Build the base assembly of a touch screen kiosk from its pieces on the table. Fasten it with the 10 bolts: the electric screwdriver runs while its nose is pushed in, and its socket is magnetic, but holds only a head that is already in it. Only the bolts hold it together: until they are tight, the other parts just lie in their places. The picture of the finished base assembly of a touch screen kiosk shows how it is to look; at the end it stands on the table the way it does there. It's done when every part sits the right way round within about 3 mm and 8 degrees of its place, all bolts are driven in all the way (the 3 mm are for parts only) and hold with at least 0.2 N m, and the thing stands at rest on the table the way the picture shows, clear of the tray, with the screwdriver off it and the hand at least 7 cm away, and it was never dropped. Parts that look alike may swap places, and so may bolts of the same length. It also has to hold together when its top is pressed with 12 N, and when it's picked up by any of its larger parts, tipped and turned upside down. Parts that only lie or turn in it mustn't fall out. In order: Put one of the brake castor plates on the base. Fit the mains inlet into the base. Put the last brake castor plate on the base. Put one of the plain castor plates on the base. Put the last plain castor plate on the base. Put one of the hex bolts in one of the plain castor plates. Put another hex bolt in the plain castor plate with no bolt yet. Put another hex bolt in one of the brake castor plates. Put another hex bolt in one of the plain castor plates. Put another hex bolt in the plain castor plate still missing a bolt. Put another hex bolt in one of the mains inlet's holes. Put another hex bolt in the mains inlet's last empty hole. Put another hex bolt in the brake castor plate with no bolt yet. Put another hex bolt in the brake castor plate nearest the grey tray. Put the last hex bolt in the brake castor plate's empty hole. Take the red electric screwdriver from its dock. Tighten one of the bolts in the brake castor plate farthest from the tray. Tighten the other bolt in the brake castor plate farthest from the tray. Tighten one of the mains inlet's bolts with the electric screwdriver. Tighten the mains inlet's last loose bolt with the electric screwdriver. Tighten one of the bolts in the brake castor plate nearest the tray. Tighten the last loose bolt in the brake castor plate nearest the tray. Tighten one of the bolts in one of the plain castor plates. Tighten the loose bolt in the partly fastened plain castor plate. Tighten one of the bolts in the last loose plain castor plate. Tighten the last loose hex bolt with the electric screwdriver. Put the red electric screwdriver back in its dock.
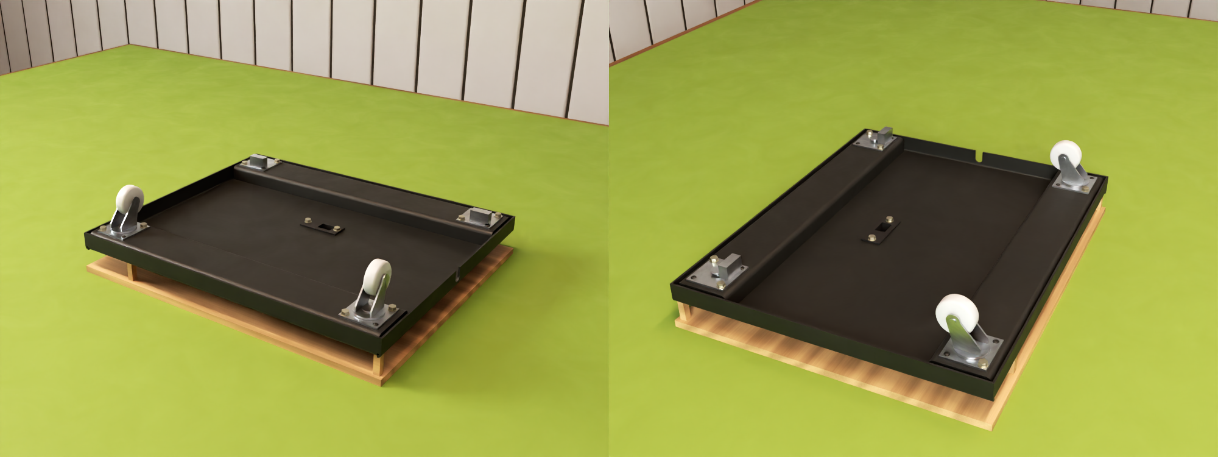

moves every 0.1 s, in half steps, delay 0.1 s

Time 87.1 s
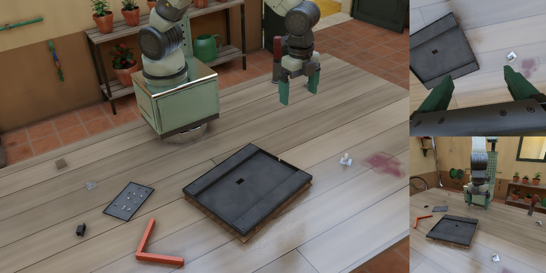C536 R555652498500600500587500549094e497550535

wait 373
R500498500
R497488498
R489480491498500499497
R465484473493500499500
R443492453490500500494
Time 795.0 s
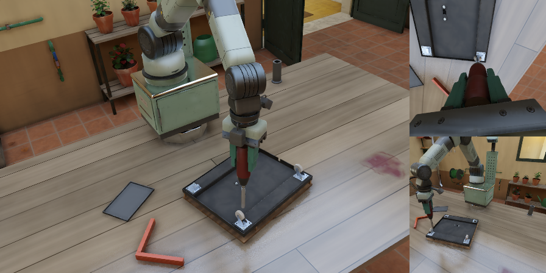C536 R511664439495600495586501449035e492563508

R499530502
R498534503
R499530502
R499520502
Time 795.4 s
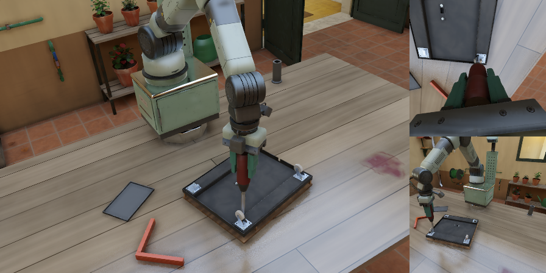C536 R511671440495600495586502449035e493566506

R500510500
R500504500
R500502500
R499500502
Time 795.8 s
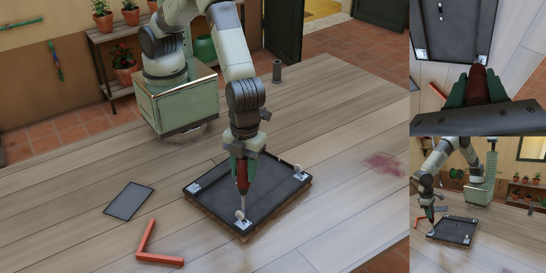C536 R511673440495600495586501449035e493566506

R499502502
R499502502
hold
R499500502
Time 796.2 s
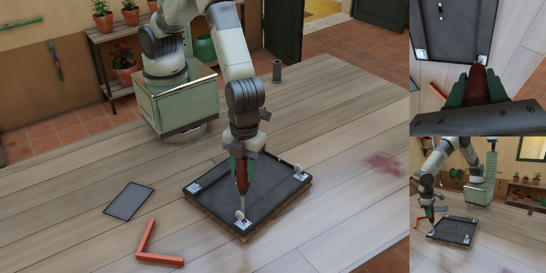C536 R510673440496600495586501449035e493566506

R500500503
R500498503
R500496500
R501494496
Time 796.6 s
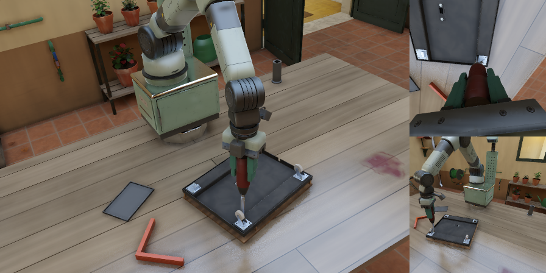C536 R510673441495600495586502449035e493566506

hold
R501496496
R501498496
hold
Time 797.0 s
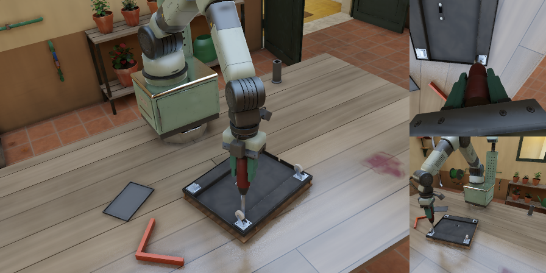C536 R511672440495600495586501449035e493566506

hold
hold
hold
hold
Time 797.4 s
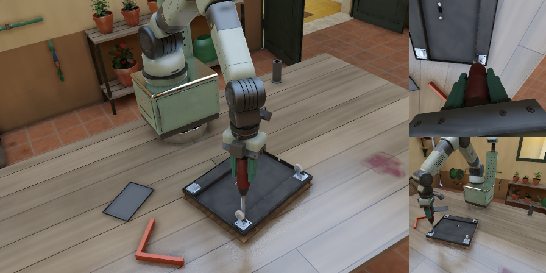C536 R511673439495600495586501449035e493566505

hold
R500502500
R498508499
R498512499
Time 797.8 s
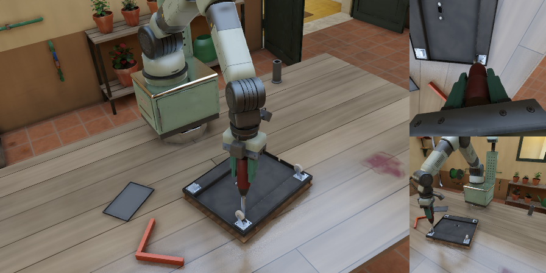C536 R511673439495600495586501449035e493567505

R500514500
hold
hold
hold
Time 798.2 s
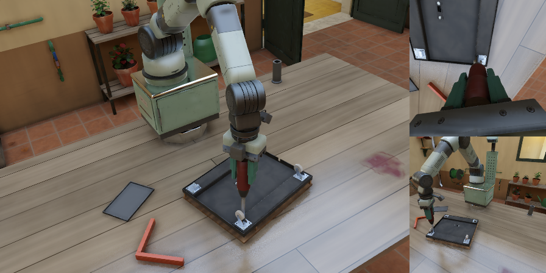C536 R511674439495600495586502449035e494567505

R500508500
R500510500
R500510500
hold
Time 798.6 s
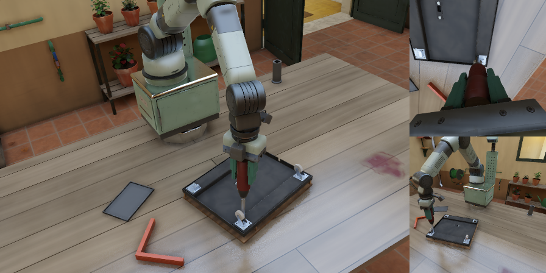C536 R511674439495600495586502449035e494568505

R500510500
hold
hold
hold
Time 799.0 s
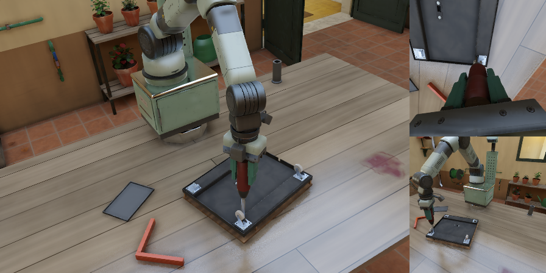C536 R511675439495600495586502449035e494568504

R500510500
hold
hold
hold
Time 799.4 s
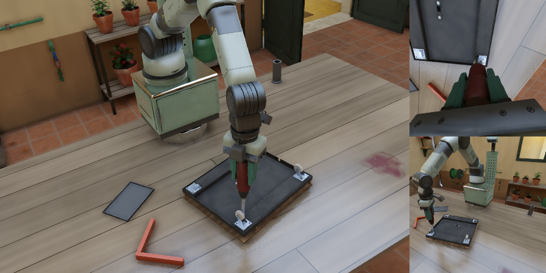C536 R511675439495600496586502449035e494568504

R500510500
hold
hold
hold
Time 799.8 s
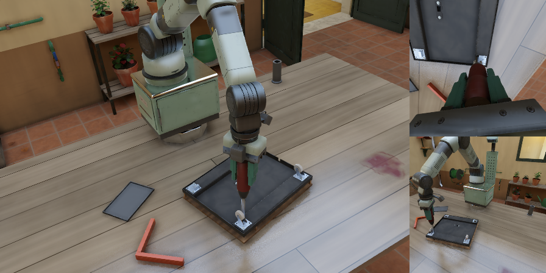C536 R511675439495600496586502449035e494568504

hold
R500510500
hold
hold
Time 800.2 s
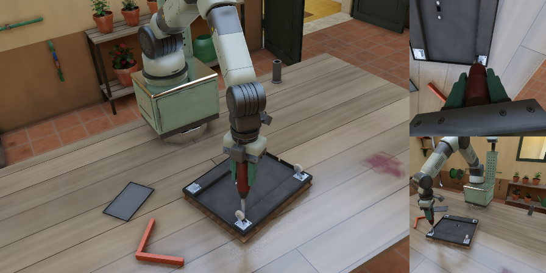C536 R511675439495600496586502449035e494568504

hold
hold
R500510500
hold
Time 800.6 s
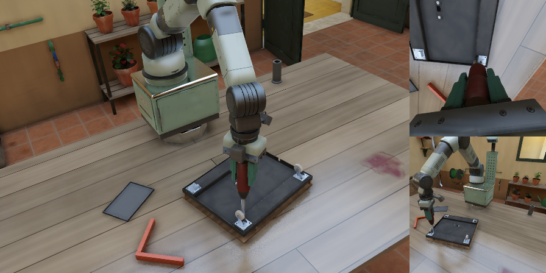C536 R511675439495600496586502449035e494568504

hold
hold
hold
hold
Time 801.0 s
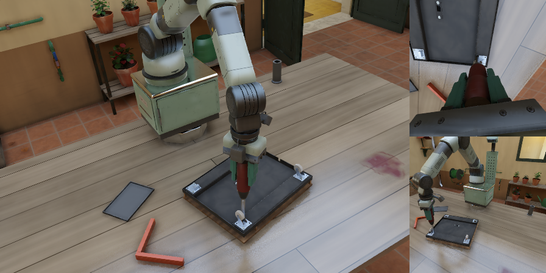C536 R511675439495600496586502449035e494568504

hold
hold
hold
hold
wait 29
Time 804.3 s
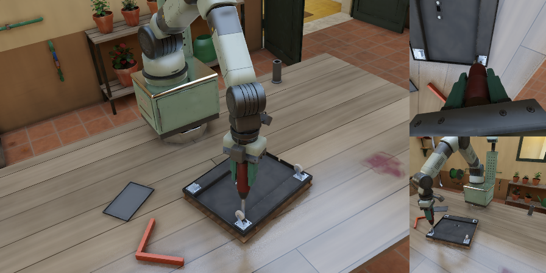C536 R511675439495600496586502449035e494568504

hold
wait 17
R500506500
R499496502
R500482503
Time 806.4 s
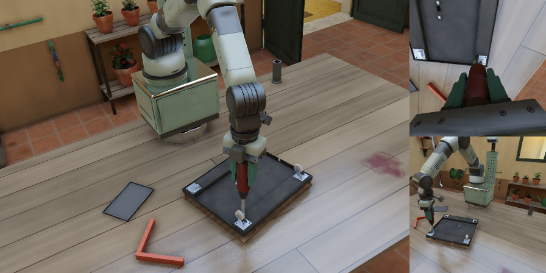C536 R511675439495600495586502449035e494568504

R502466504
R508448506
R516438512
R531442522
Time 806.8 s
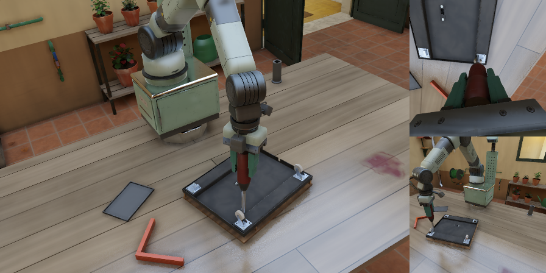C536 R512665441495600495586501449035e493563509

R553456536501500498500
R573468552
R580476560502500497500
R582480564
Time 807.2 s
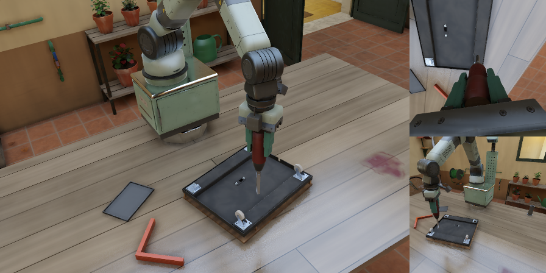C536 R526658451497600496586501449035e497559516

R583486562502502497500
R586494565
R582500564504500498500
R584508565
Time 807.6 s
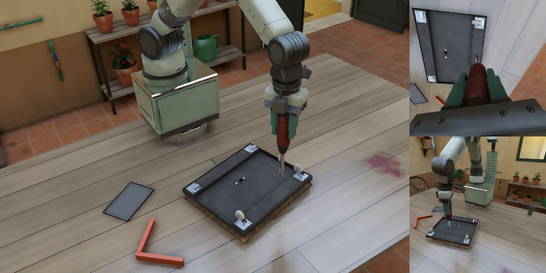C536 R544657464498600498586500448035e503559523

R573518552502500497500
R556526539
R532526520
R512518507
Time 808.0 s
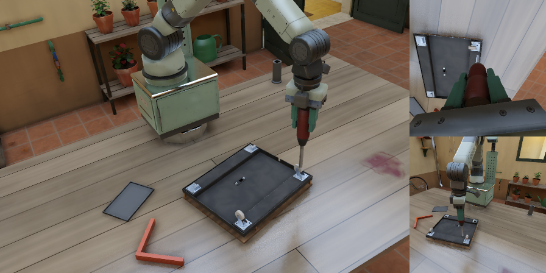C536 R556662473500600499586500448035e509563526

R502508501
hold
hold
hold
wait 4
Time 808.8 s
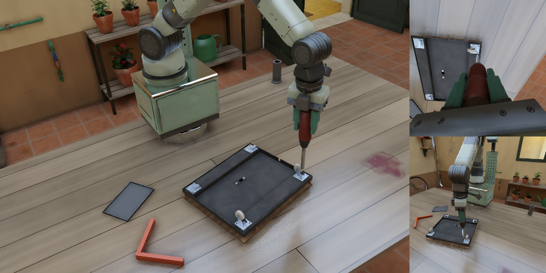C536 R556663473500600499586500448035e509563526

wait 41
R500500500
R500506500
R501516498
R501526498
R501530498
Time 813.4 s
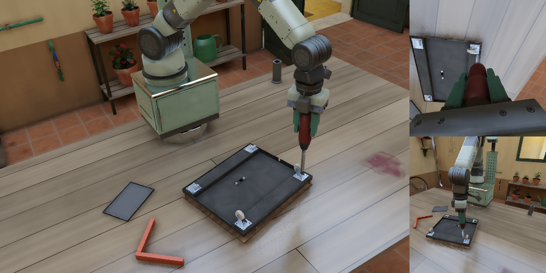C536 R556667472500600499586500448035e510565525

R503528500
R503522500
R503514500
R500508500
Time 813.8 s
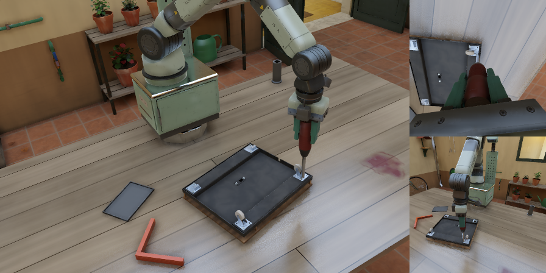C536 R557672472500600499586500448035e512567524

R500504500
R500504500
hold
R501502498
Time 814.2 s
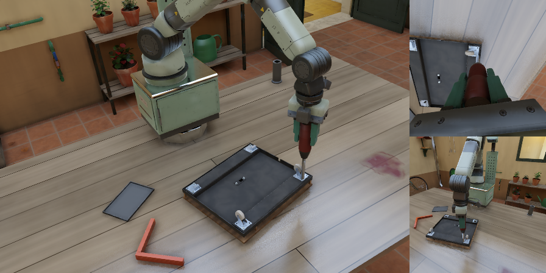C536 R557673472500600499586500448035e512568523

hold
R501502498
R501502498
hold
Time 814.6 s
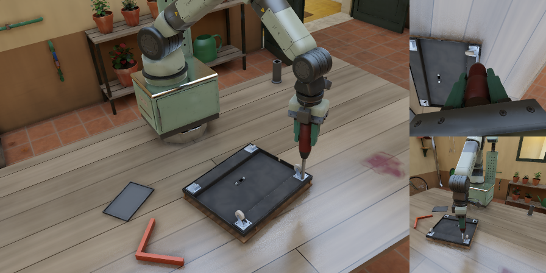C536 R557673472499600499586500448035e513568523

R501500498
R500498500
R499498502
R498496503
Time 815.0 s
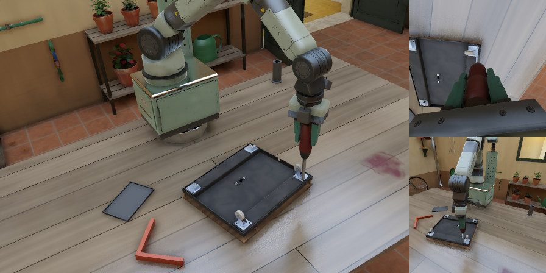C536 R557673472500600499586500448035e512568523

R498496503
R498496503
R498498503
hold
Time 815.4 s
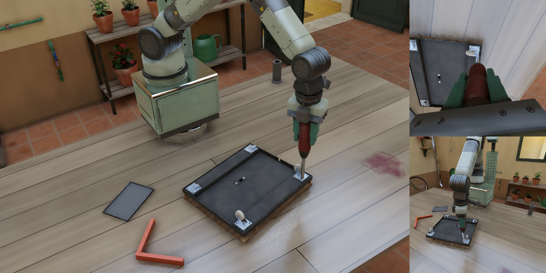C536 R556672473500600499586500448035e512567524

hold
hold
hold
hold
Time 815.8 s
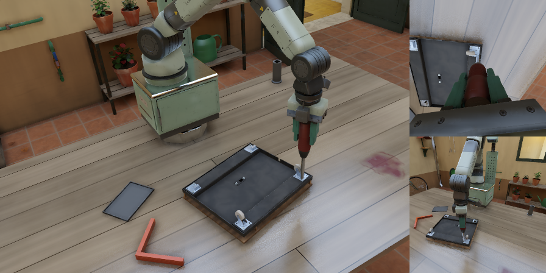C536 R556672473500600499586500448035e512567524

R500502500
R500506500
R500510500
R500512500
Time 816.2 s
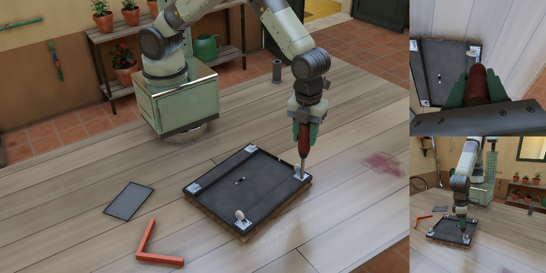C536 R556673473499600499586500448035e512568523

hold
hold
R502508501
hold
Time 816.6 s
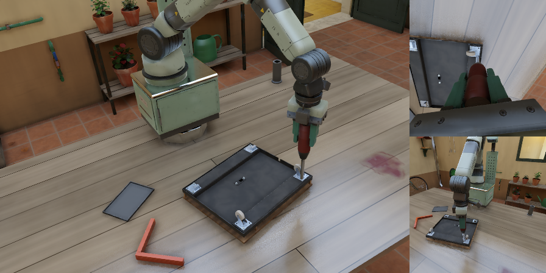C536 R556674473499600499586500448035e513568523

hold
R500508500
R500510500
hold
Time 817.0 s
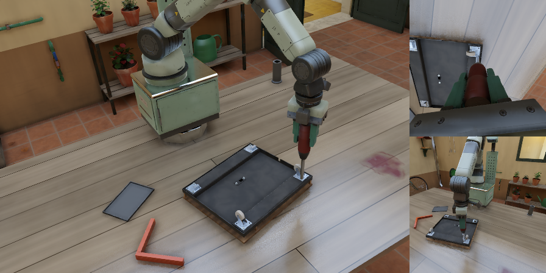C536 R556674473499600499586500448035e513568523

hold
hold
hold
hold
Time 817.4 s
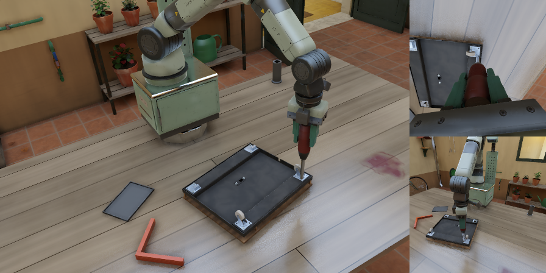C536 R556674473499600499586500448035e513568523

hold
hold
hold
hold
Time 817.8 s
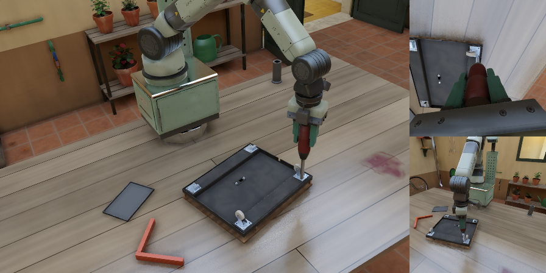C536 R556674473499600499586500448035e513568523

R500510500
hold
hold
hold
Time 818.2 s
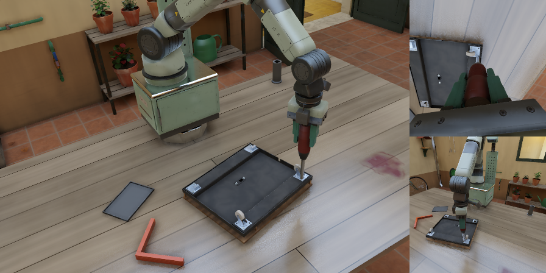C536 R556674473499600500586500448035e513568523

hold
hold
hold
hold
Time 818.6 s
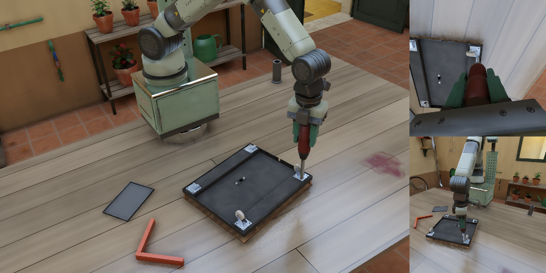C536 R556674473499600500586500448035e513568523

hold
hold
R502508501
hold
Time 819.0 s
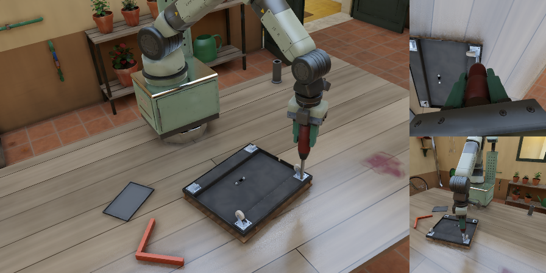C536 R556674473499600499586500448035e513568523

R500510500
R500510500
hold
hold
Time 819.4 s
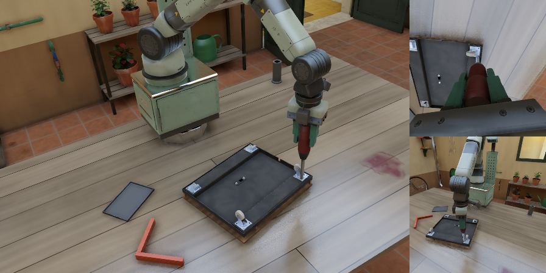C536 R556674473499600499586500448035e513568523

hold
hold
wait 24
R500506500
R499494502
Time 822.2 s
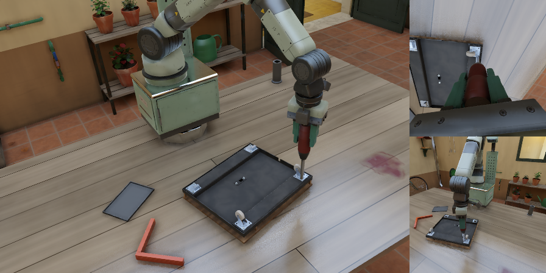C536 R556674473499600499586500448035e513568523

R499480502
R499464504
R499454504
R500458503
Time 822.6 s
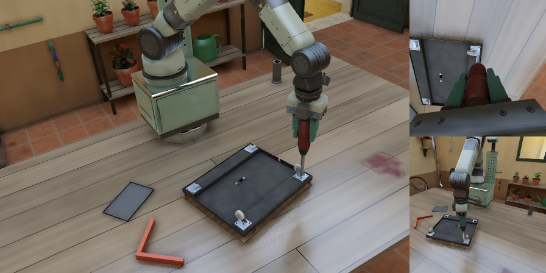C536 R556668473500600499586500448035e511565525

R501470498
hold
hold
R500498500501500498500
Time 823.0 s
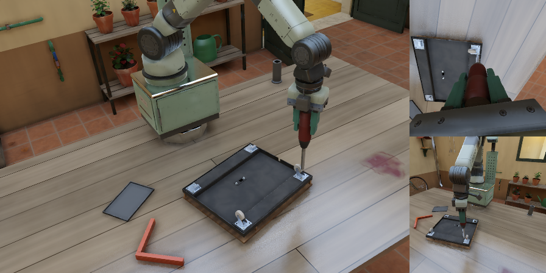C536 R556664473500600499586500448035e510563526

hold
hold
hold
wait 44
R501510498
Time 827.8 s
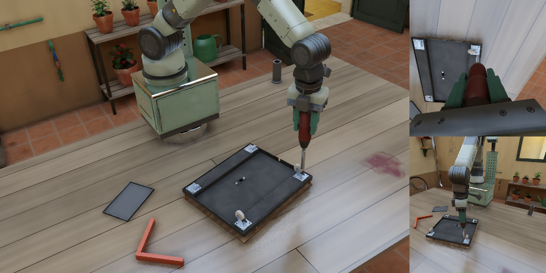C536 R556664473500600500586499448035e509563526

R501524496
R501534496
R501532496
R501524496
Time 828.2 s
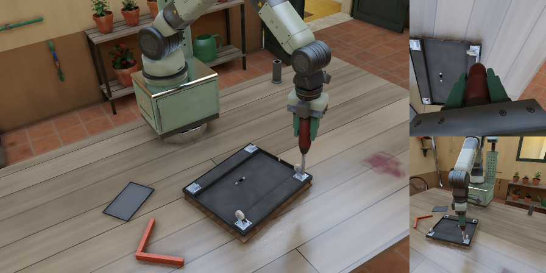C536 R556671472500600500586500448035e511567524

R500512497
R500506500
R500504500
hold
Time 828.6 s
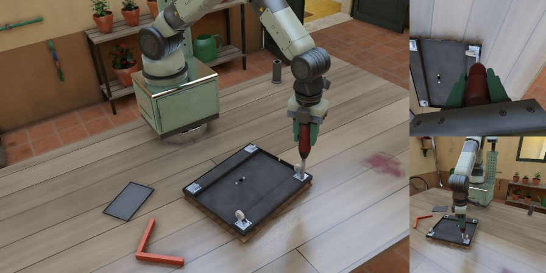C536 R556673472500600500586499448035e512568523

R501502498
hold
hold
R501502498
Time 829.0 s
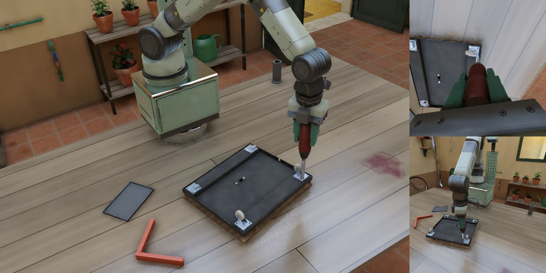C536 R556673472500600500586500448035e512568523

R504502498
R501500498
R500498500
R499496502
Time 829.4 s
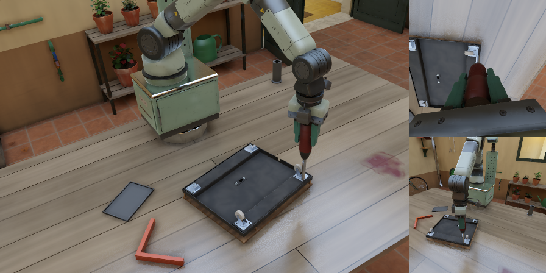C536 R557673472500600500586500448035e512568523

R498494503
R496496505
hold
R499498502
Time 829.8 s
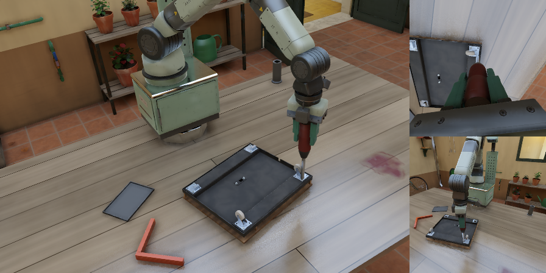C536 R556672472501600500586499448035e512567523

R499498502
hold
hold
hold
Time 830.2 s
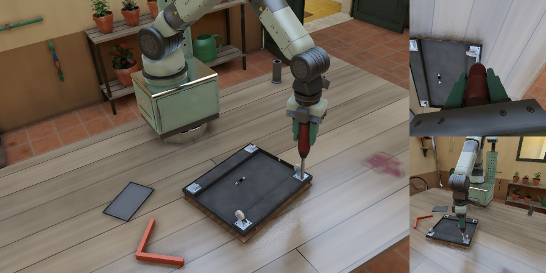C536 R556672473500600500586499448035e512567523

hold
R500500500
R500506500
R500510500
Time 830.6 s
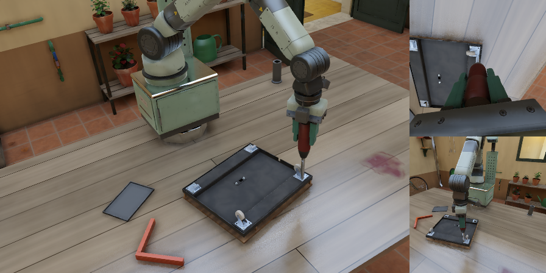C536 R556673473501600500586499448035e512567523

R500512500
R499512502
hold
R499508502
